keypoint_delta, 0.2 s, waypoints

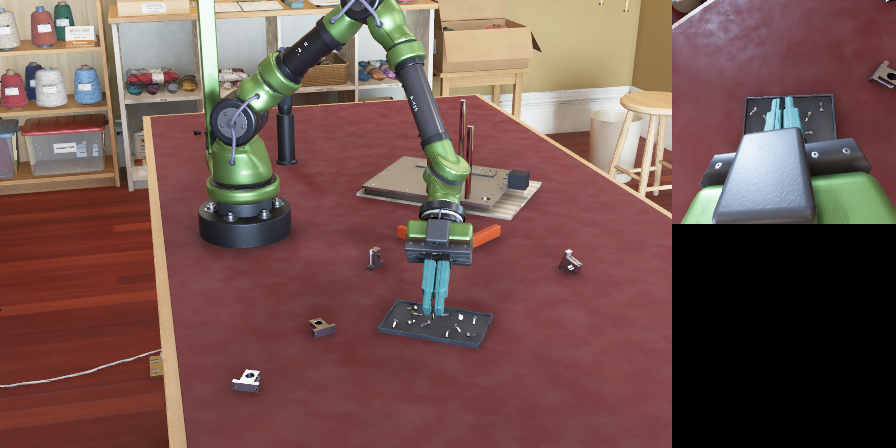R 132 577 1133, -15 66 -74, -98 2 22, 6. Camera 617, 0 37 93, 100 1 0

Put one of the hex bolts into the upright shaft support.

R468448516509557573519558574
